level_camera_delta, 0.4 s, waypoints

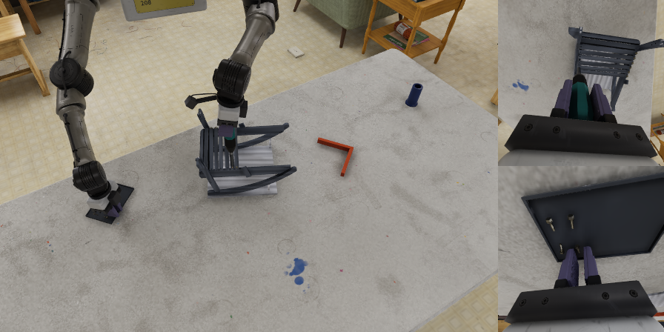R -456 1046 688, 13 99 -4, 27 0 96, 13. L -79 757 767, -17 99 1, 1 -1 100, 30. Base. Camera 1064, -2 77 64, 100 2 0

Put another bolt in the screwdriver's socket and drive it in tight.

R499502500500500500497 L500499500500501500470 B500500500
